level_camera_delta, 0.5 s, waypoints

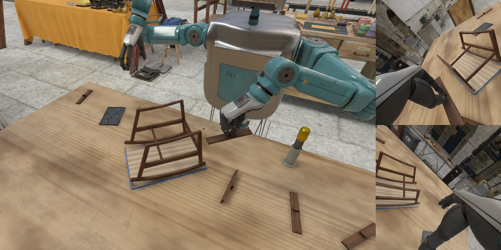R -211 363 827, 0 100 0, -46 0 -89, 96, tips 15 -12 123, 21 106 124, 4 106 125. L 135 433 479, 1 100 1, 96 -1 27, 0, tips 16 -37 124, 16 -56 126, 6 -44 66. Base. Camera 678, 1 65 76, 100 -1 0

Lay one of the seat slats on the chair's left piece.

R500500500500500500500 L431475505499493501500t501494498i501506498m500500500
